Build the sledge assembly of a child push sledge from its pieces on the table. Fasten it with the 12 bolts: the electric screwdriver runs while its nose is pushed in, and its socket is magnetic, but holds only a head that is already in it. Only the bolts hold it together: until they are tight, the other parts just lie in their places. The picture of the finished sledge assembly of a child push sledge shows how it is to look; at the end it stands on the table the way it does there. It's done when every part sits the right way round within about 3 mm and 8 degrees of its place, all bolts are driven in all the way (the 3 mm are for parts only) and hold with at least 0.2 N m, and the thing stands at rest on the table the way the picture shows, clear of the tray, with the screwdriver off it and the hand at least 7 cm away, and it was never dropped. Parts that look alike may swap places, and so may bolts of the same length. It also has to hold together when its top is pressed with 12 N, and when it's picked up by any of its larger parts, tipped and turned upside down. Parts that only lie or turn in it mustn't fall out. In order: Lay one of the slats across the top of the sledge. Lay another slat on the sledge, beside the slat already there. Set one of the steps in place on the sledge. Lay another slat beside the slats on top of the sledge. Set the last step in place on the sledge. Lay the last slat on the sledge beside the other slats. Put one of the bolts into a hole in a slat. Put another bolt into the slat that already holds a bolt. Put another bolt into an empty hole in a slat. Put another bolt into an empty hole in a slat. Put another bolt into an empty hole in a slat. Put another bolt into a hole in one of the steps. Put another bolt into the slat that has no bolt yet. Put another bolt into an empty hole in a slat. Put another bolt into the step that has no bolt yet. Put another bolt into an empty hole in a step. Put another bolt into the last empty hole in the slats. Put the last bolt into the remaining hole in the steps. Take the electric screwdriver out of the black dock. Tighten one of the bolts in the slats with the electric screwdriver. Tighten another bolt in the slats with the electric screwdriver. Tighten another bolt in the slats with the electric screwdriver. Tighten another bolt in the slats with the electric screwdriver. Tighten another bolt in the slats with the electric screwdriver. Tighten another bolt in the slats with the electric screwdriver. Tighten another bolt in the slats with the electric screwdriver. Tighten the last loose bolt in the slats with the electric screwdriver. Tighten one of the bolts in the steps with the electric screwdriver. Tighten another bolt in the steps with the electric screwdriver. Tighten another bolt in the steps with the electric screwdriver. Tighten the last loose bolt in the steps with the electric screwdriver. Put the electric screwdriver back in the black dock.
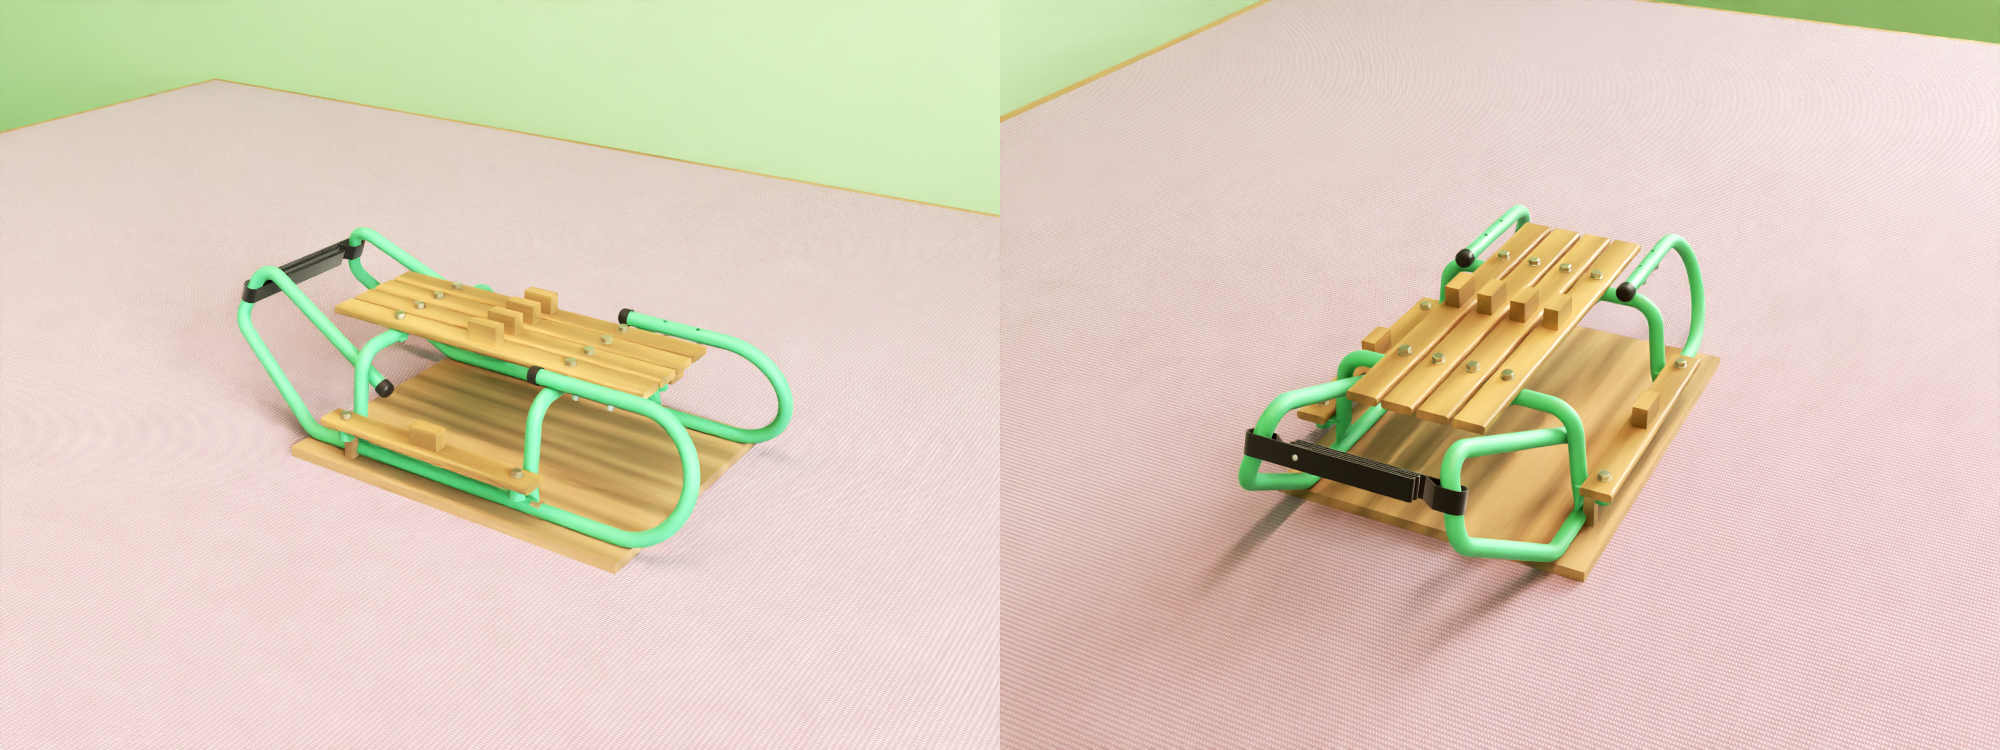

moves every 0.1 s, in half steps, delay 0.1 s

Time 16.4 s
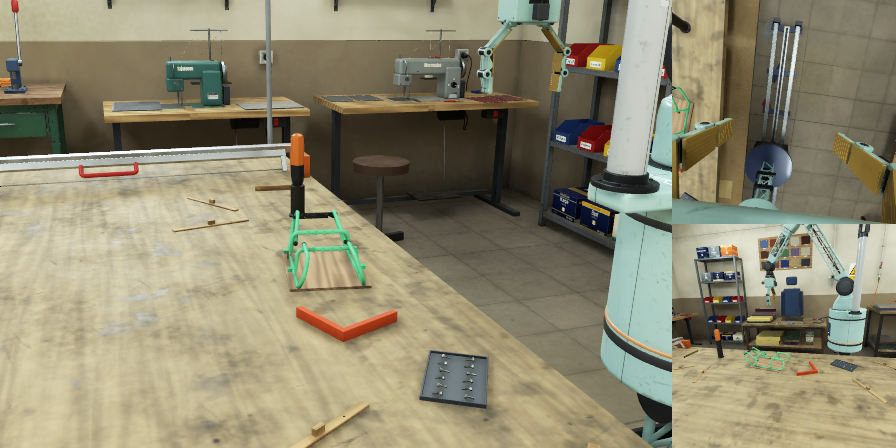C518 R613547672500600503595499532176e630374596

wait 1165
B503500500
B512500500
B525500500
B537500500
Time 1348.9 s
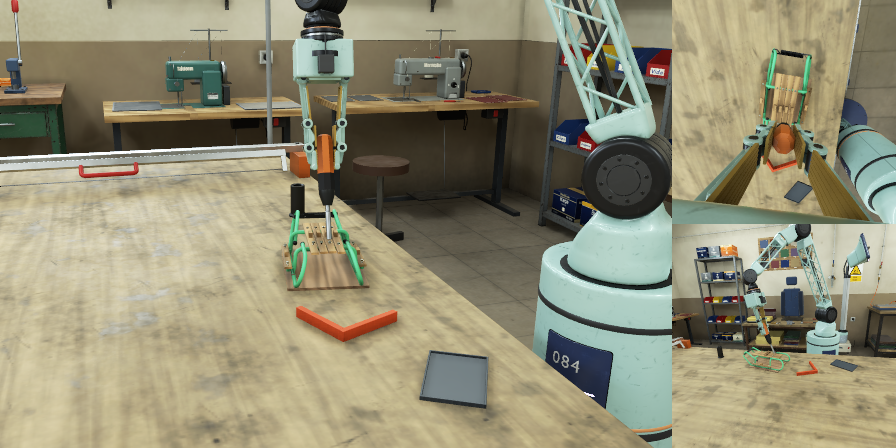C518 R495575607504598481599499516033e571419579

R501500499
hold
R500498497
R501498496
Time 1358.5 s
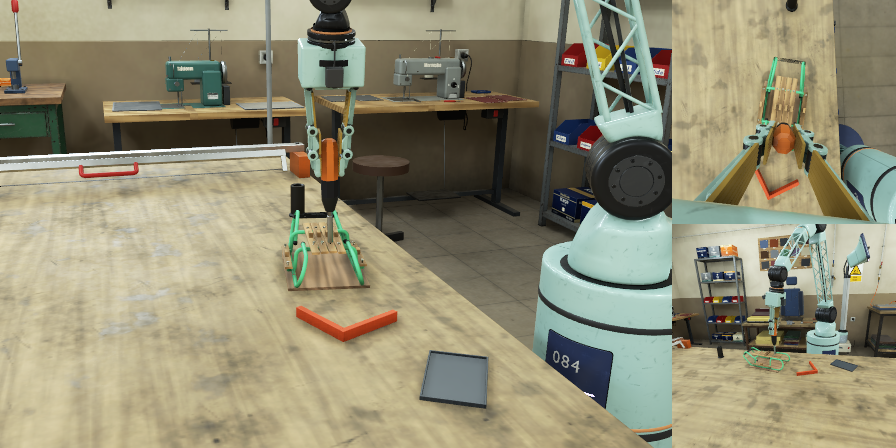C518 R498574591499598519599498515033e583412557

hold
hold
hold
hold
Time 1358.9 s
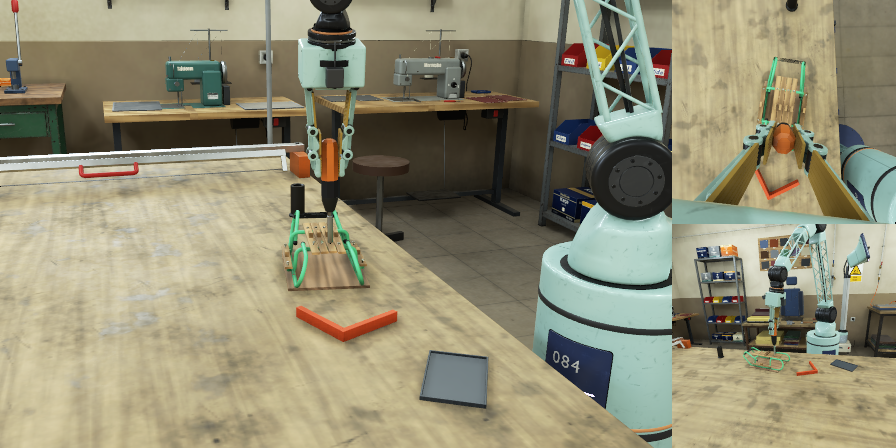C518 R498574591499598519599498515033e583412557

hold
hold
R500506500
hold
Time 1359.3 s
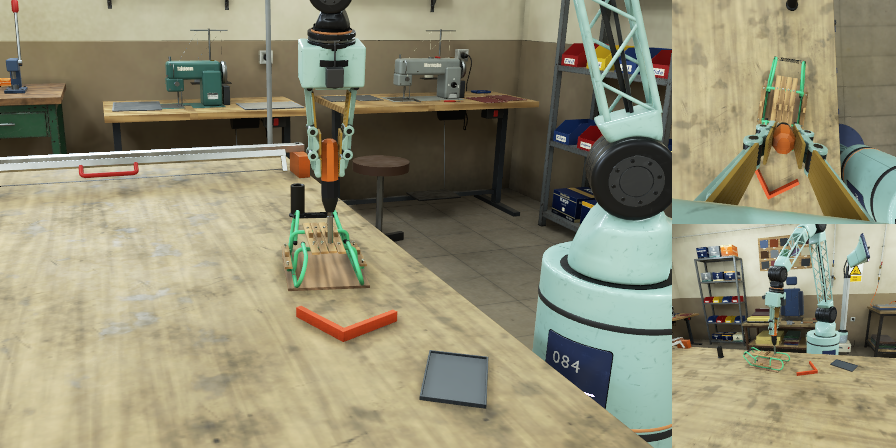C518 R498574591499598518599498515033e583412557

hold
hold
R501506501
hold
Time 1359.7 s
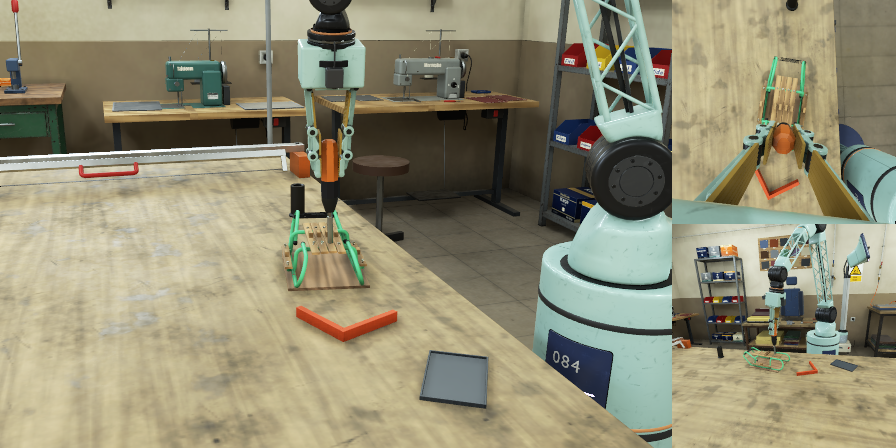C518 R498574590499598518599498515033e583412557

hold
hold
hold
hold
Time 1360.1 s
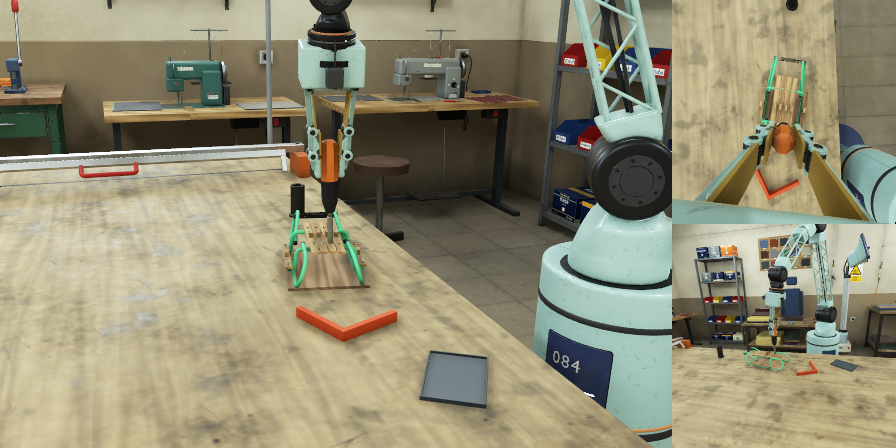C518 R498575591499598518599498515033e583412557

hold
hold
R501506501
R501506501
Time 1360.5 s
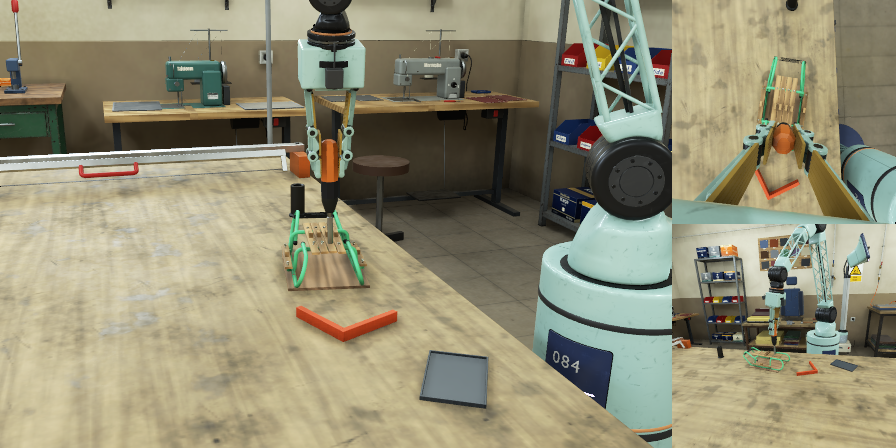C518 R498575590499598518599498515033e583412557

hold
hold
hold
hold
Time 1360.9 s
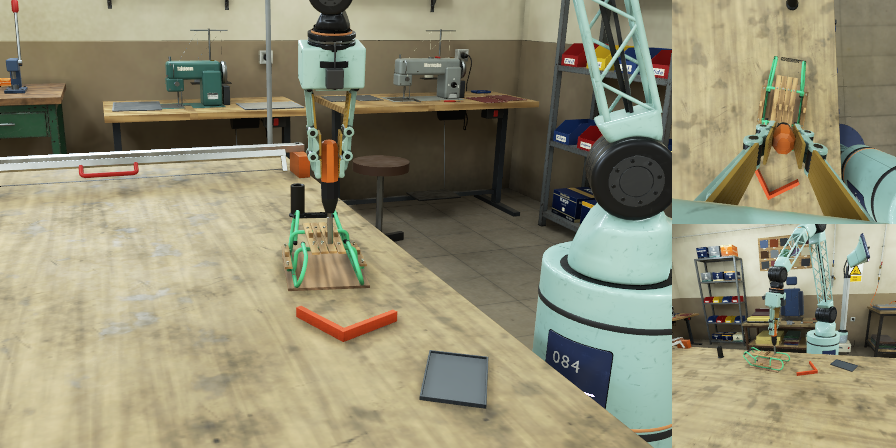C518 R498575591499598518599498515033e583412557

hold
R501506501
hold
hold
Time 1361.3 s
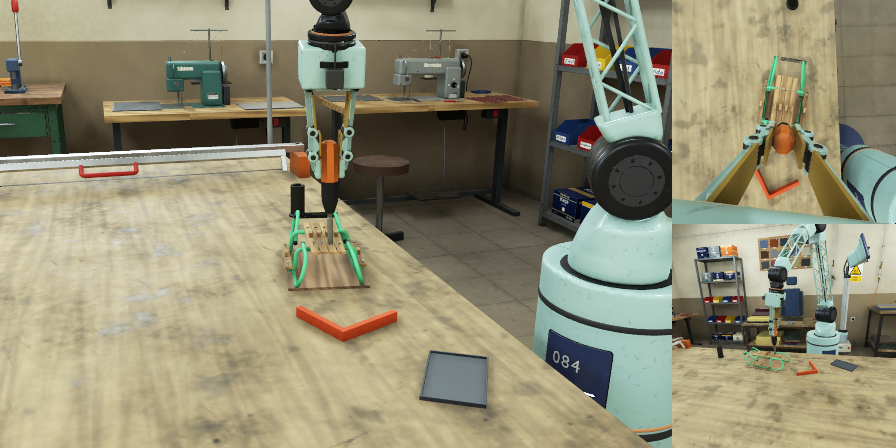C518 R498575591499598518599498515033e582412557

hold
hold
hold
hold
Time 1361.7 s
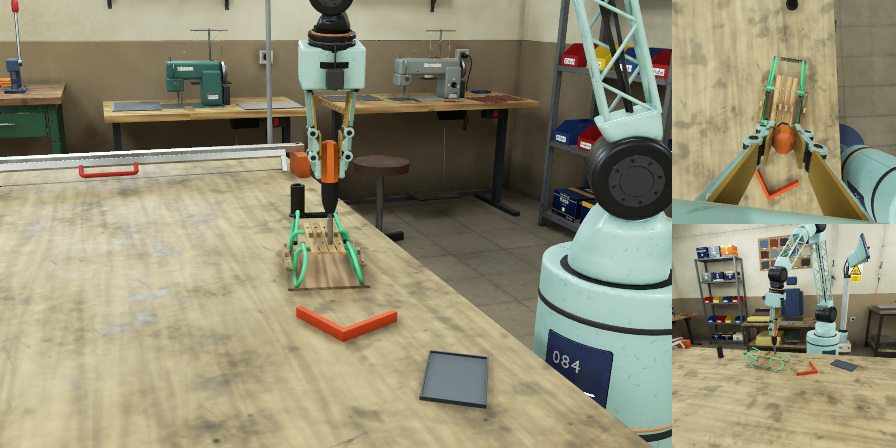C518 R498575591499598518599498516033e583412557

hold
hold
hold
hold
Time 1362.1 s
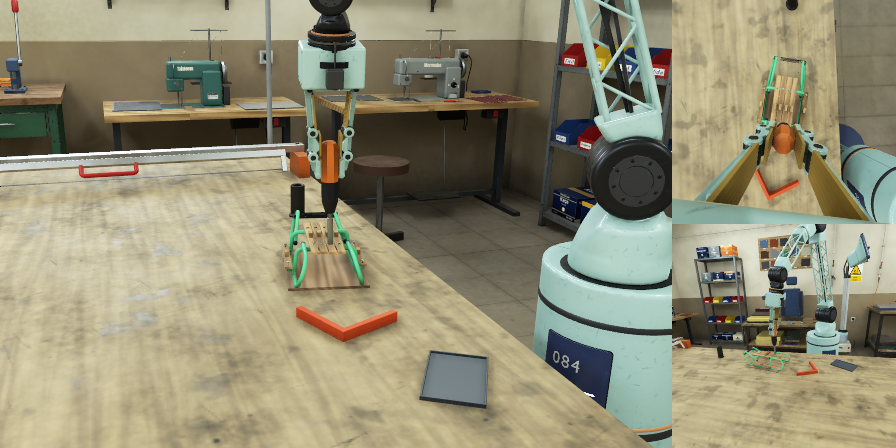C518 R498575591499598518599498515033e582412557

hold
hold
hold
hold
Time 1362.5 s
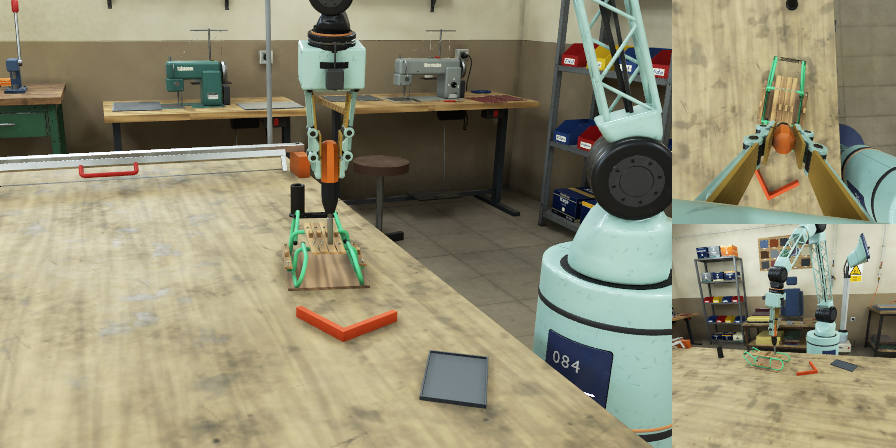C518 R498575591499598518599498515033e582412557

hold
hold
hold
hold
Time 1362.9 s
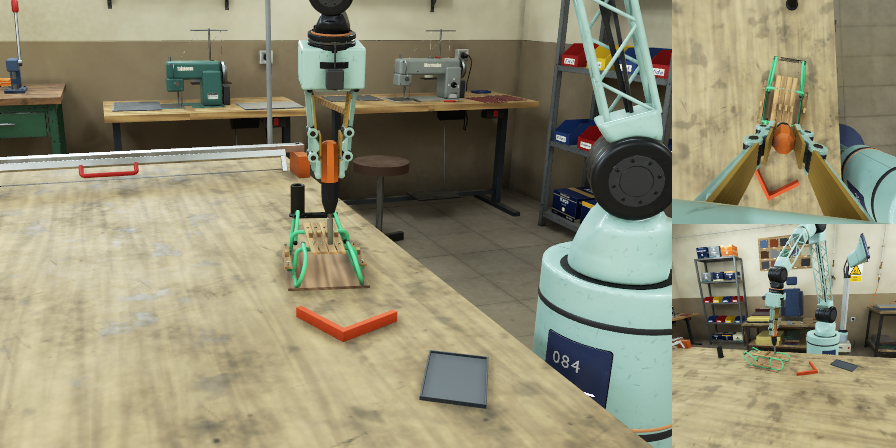C518 R498575591499598518599498515033e582412557

R500502500
R500498500
R500498500
R501498501
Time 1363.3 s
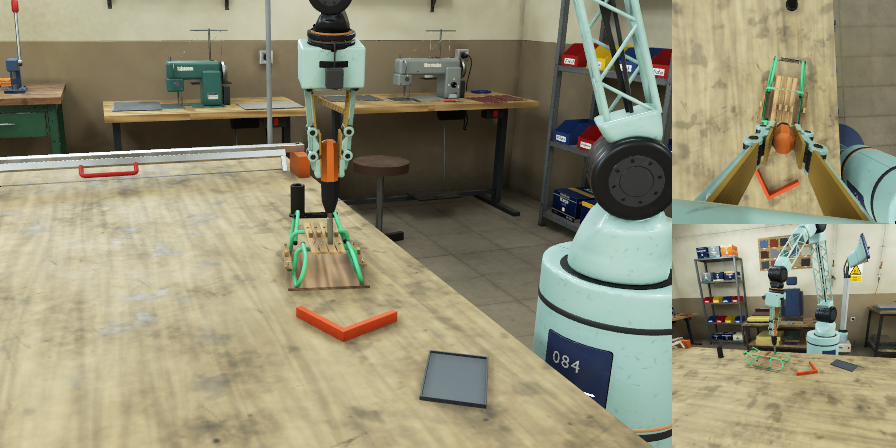C518 R498574590499598519599498515033e583412557

hold
hold
hold
hold
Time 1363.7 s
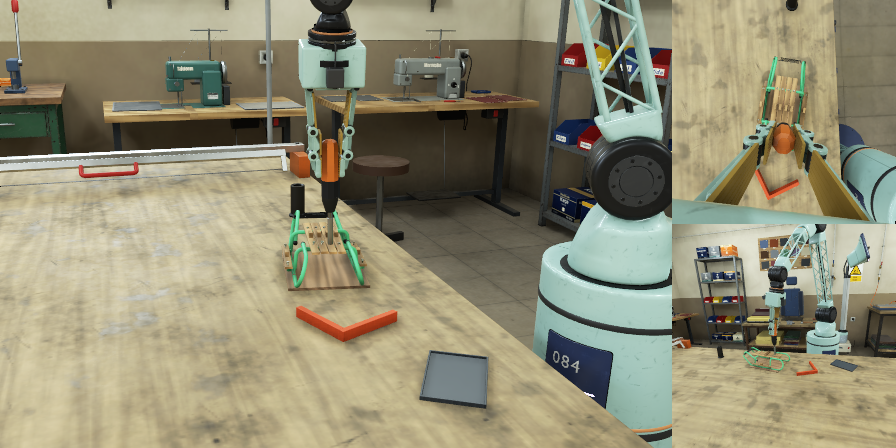C518 R498574591499598519599498515033e583412557

hold
hold
hold
hold
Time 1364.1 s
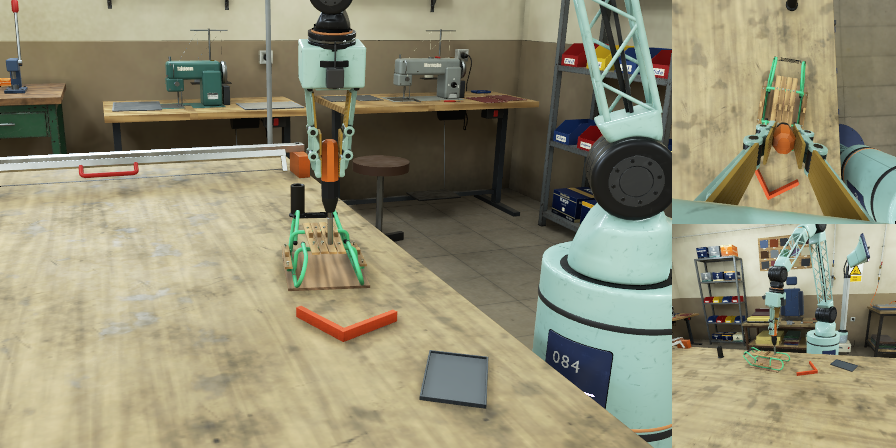C518 R498574591499598519599498515033e583412557

hold
hold
hold
hold
hold
